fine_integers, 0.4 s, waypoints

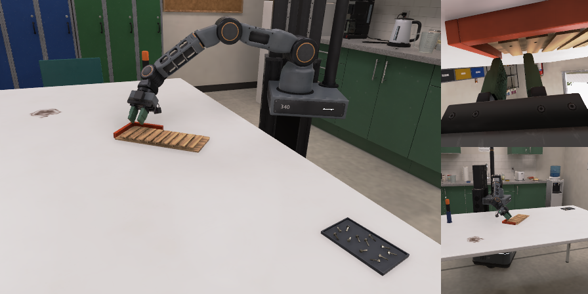R 350 -606 51, 70 -17 -69, 21 98 -2, 27. Base. Camera 1481 -216 469, -91 -6 -41, -8 100 3
34966,-60645,5077,2322,23241,-1316,2669,0,0,0

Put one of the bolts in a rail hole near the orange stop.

35665,-51867,5942,-803,23089,66,2669,-4,0,-5
